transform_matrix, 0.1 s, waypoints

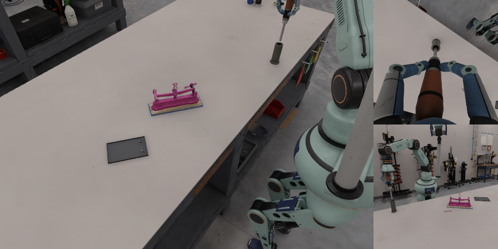R 368 -474 265, 1 -3 -100, 1 100 -3, 22, tips 0 -24 144, 14 8 142, -15 8 142. Base. Camera -11 782 836, 41 -55 -73, -80 -60 -1
matrix: -1.000 0.009 0.005 0.368 0.009 1.000 -0.026 -0.474 -0.005 -0.026 -1.000 0.265; gripper: 0.022; thumb: 0.000 -0.024 0.144; index: 0.014 0.008 0.142; middle: -0.015 0.008 0.142
base: 0.000 0.000 0.000

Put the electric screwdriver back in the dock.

matrix: -1.000 0.010 0.005 0.367 0.009 1.000 -0.027 -0.474 -0.006 -0.027 -1.000 0.263; gripper: 0.007; thumb: -0.002 0.003 0.130; index: -0.003 -0.004 0.130; middle: 0.011 -0.012 0.119
